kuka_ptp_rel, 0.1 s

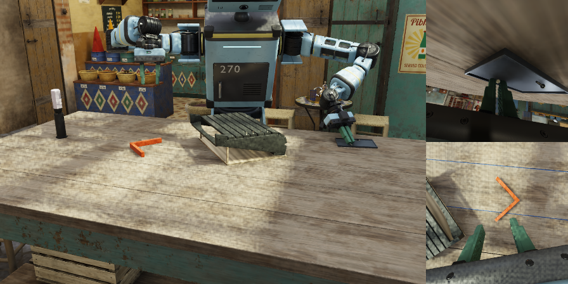R joints 127 72 -84 115 89 -91 43, 485 -371 255, 26 0 -97, 0 -100 0, 44. L joints 100 71 -111 120 7 -61 -75, 510 408 19, 72 26 -64, -33 94 0, 6. Torso joints 392. Base. Camera 1953 -117 498, -95 -1 -32, -1 100 -1

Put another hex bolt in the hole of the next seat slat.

L: PTP_REL {A1 0.32, A2 0.30, A3 0.19, A4 0.43, A5 0.45, A6 -0.17, A7 -0.46}
L: GRIP(0.1)
